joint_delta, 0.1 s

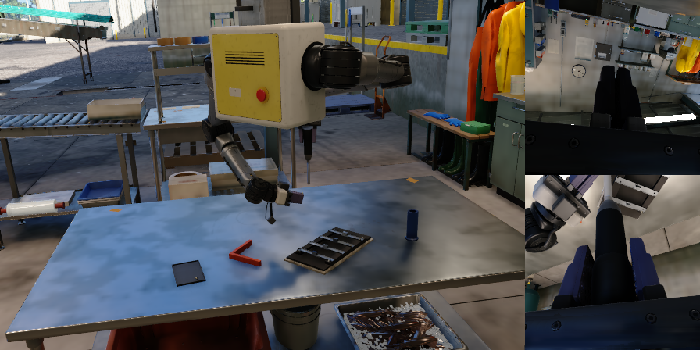R joints 83 -3 -105 103 94 -83 70, 305 100 383, -22 -15 -96, 57 -82 0, 34. L joints 30 40 -117 106 -69 -67 -62, 267 118 162, 83 -47 -31, 49 87 -1, 2. Torso joints 583. Base. Camera -1060 -1007 819, 68 67 -31, 69 -72 -5

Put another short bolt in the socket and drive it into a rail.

R501500501500501500500466 L513495510500507509487501
